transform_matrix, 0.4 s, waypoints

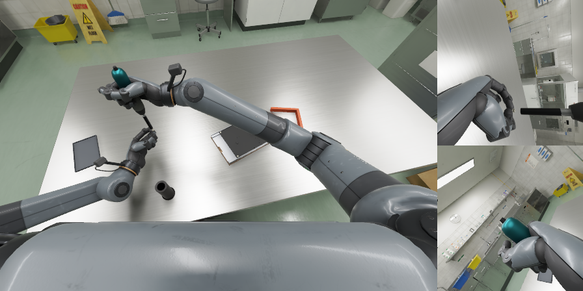R 406 273 321, -67 74 1, 74 67 2, 0, tips 38 59 105, 24 38 69, 6 37 69, -13 33 63. L 455 224 132, 64 -73 23, -73 -48 48, 0, tips 17 -42 107, 24 -53 108, 6 -45 65, -13 -42 58. Base. Head 0 60. Camera 117 0 611, 50 0 -87, 0 -100 0
right matrix: -0.004 0.738 -0.675 0.406 -0.018 0.675 0.738 0.273 1.000 0.015 0.010 0.321; gripper: 0.000; thumb: 0.038 0.059 0.105; index: 0.024 0.038 0.069; middle: 0.006 0.037 0.069; ring: -0.013 0.033 0.063
left matrix: 0.240 -0.732 0.638 0.455 0.477 -0.483 -0.734 0.224 0.845 0.481 0.233 0.132; gripper: 0.000; thumb: 0.017 -0.042 0.107; index: 0.024 -0.053 0.108; middle: 0.006 -0.045 0.065; ring: -0.013 -0.042 0.058
base: 0.000 0.000 0.000
head: -0.002 1.046

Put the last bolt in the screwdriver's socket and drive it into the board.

right matrix: -0.009 0.738 -0.675 0.406 -0.014 0.675 0.738 0.273 1.000 0.016 0.004 0.322; thumb: 0.037 0.061 0.104; index: 0.024 0.047 0.056; middle: 0.008 0.044 0.059; ring: -0.012 0.042 0.055
left matrix: 0.240 -0.749 0.618 0.453 0.499 -0.451 -0.740 0.225 0.833 0.486 0.266 0.142; thumb: 0.018 -0.043 0.106; index: 0.024 -0.050 0.107; ring: -0.013 -0.042 0.057
head: -0.004 1.046
